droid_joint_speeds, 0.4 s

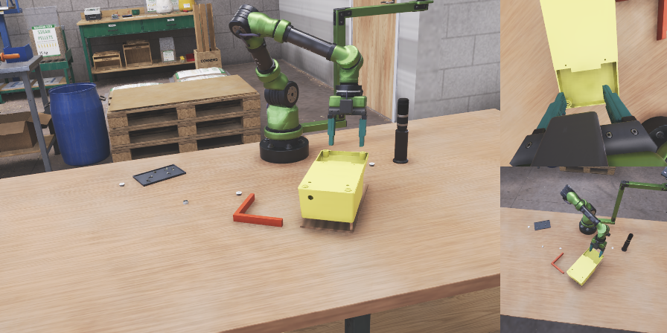R joints 53 37 91 120 -77 80 70, 351 80 152, 19 -12 -97, -50 -87 1, 70. Camera 1510 -410 604, -91 17 -38, 21 97 -7

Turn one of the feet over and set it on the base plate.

[-0.16, -0.12, 0.42, 0.09, 0.26, 0.17, 0.04, 0.24]
